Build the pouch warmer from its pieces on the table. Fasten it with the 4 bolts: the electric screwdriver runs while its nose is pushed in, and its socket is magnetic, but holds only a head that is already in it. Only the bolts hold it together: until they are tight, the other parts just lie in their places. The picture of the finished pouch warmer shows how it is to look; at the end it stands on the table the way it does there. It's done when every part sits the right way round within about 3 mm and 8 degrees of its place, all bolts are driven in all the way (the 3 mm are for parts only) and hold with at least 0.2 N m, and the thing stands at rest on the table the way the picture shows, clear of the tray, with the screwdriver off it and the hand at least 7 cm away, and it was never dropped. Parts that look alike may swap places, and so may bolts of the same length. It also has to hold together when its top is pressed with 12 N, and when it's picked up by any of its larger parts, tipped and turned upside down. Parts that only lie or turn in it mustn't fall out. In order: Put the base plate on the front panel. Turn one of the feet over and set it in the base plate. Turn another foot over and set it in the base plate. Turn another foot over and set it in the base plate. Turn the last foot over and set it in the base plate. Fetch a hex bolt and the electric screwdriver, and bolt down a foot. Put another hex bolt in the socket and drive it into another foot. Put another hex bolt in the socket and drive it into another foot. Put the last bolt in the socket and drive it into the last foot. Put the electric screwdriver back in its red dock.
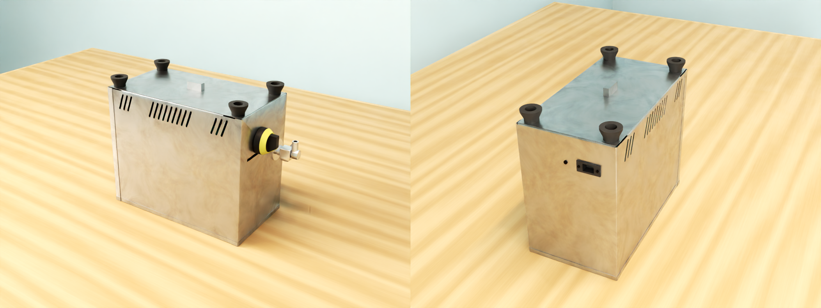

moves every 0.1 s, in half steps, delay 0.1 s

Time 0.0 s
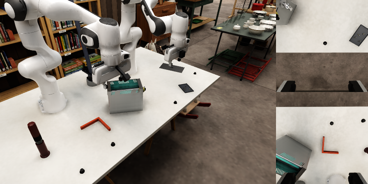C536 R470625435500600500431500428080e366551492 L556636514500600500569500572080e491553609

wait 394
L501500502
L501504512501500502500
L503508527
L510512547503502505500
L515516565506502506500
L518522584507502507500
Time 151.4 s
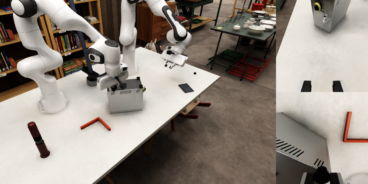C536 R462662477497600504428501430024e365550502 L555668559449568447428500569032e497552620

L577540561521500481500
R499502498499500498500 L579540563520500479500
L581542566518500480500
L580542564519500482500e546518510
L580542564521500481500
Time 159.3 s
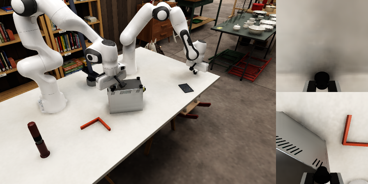C536 R460663478500600500431500428024e363550506 L627712618499600500428500569018e542582620

R475504524
R481506518
R490506509
R495506503
R498504501
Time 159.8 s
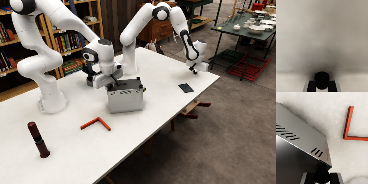C536 R455664483500600500431500428024e358550511 L627712618499600500428500569018e542582620

R498504501
hold
hold
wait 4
R501500502
hold
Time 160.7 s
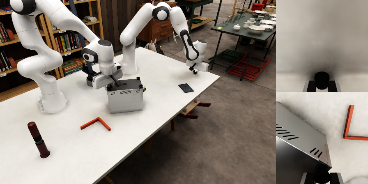C536 R454665484500600500431500428024e358550511 L627712618499600500428500569018e542582620

hold
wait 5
R500502500
hold
R500502500
R502502499
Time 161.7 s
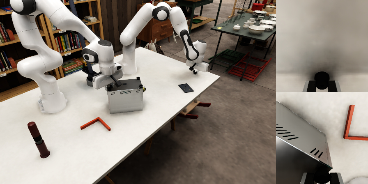C536 R454665484500600500431500428024e359550510 L627712618499600500428500569018e542582620

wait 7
R500502500
hold
R500504500
hold
hold
hold
hold
hold
Re499498488
hold
hold
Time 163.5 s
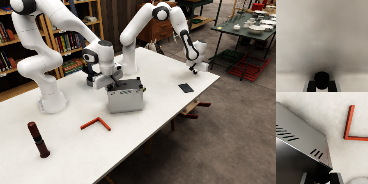C536 R455666484500600500431500428024e359550509 L627712618499600500428500569018e542582620

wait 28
R498504501500500500514
L500496500
L499488498
R501498502 L493472493498500501500
R501488502501502502500 L485458486495500503500
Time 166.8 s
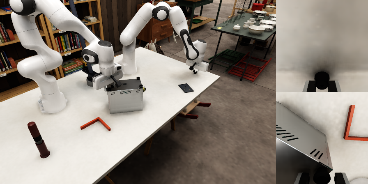C536 R455666484500600500431500428038e359550509 L627710618499600500428500569018e541581620

R501476502506508506500 L472444473491500508500
R503470501511514509500 L457440461487500513500
R508466502518526517500 L443440447484500516500
R512464504527536523500 L434446441482500517500
R516464506537544526500 L426450434482500520500
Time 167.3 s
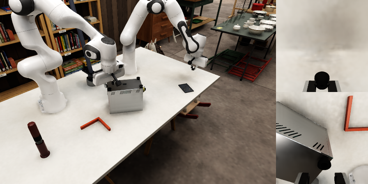C536 R456659484492599511421500438038e359550508 L616696608490599490427500569018e532571621

R520466508544548526500 L426454434482500520500
R524468510549550522500 L425456432482500520500
R527468511551550519500 L422458432481500518500
R528466510552550513500 L421458433481500518500
R531466510553550507500 L422458434482502520500
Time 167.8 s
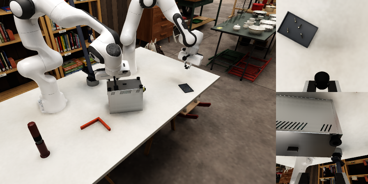C536 R462650487488584553402500478038e367551498 L596684591476593474427500569018e520562622

R532466508554552502500 L422458434482502520500
R533466509555552499500 L421458433480500521500
R533468509554552495500 L420458431479500519500
R533468506553550489500 L420460428481500518500
R535468505551552482500 L420462428482500520500
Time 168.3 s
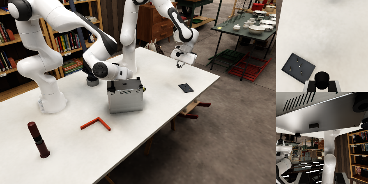C536 R470641490521550584403500524038e369551493 L576673573462583459427500569018e507556621

R537468504549552479500 L420464431482500520500
R532472505545548477500 L418462432481502518500
R529474504539544476500 L415462432481502518500
R522478504530536480500 L416464433482500520500
R514486500520526484500 L419462434482500520500
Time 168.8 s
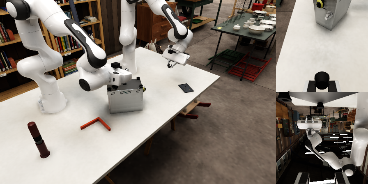C536 R479633491562509578421500562038e367551494 L554664555450569447428500569018e496552620

R509492499512516489500 L421460433481500518500
L420462431481500518500
L421464430481500518500
L421464430481502518500
L422462432481500518500
